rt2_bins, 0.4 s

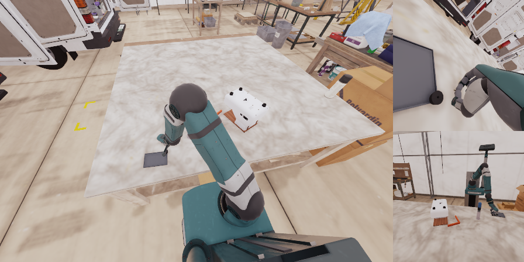R 489 288 29, 11 -7 -99, 74 67 3, 0, tips 18 40 105, 20 53 107, 7 45 62. Base. Camera 13 161 788, 59 -10 -80, -17 -99 0

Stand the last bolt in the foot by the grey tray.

0 104 124 134 109 118 161 254 128 128 128 128 128 128 128 128 128 128 128 128
